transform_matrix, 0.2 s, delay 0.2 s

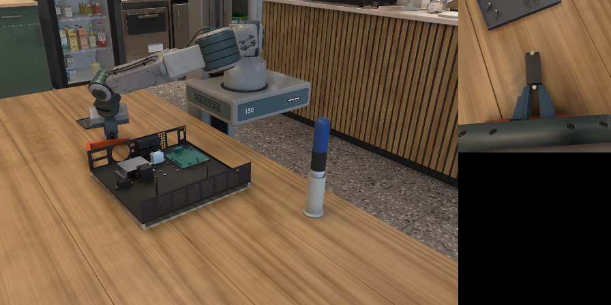R -56 -448 779, -45 16 -88, 29 96 3, 12. Base. Camera 1146 -868 1304, -72 54 -43, 59 81 0
matrix: -0.845 0.288 -0.451 -0.056 0.239 0.957 0.164 -0.448 0.479 0.031 -0.877 0.779; gripper: 0.012
base: 0.000 0.000 0.000

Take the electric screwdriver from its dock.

matrix: -0.860 0.243 -0.449 -0.036 0.200 0.969 0.141 -0.446 0.470 0.032 -0.882 0.819; gripper: 0.016
